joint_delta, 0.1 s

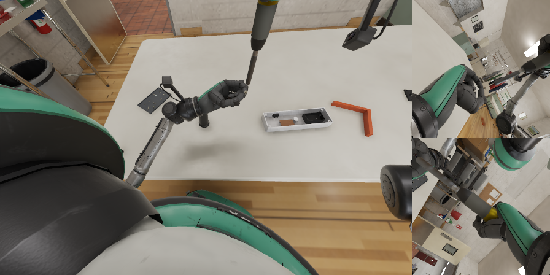R joints 62 14 -32 108 99 -65 -117, 439 124 440, 50 86 -7, -87 49 -9, 0, tips 35 61 104, 20 35 71, 5 35 71, -9 30 66, -21 29 64. L joints -9 12 1 124 104 -50 21, 406 64 236, -8 -96 26, -100 8 0, 0, tips 18 -39 106, 19 -51 108, 7 -43 70, -10 -40 63, -21 -40 57. Torso joints 230. Base. Head 26 54. Camera 124 32 502, 41 25 -88, 43 -90 -6

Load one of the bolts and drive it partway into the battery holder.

R481502495498506494478500t499502499i501508485m499508485r498510487l499510482 L500500500500500500499500t500498500i500501499m500500500r500500500l500500500 B500500500
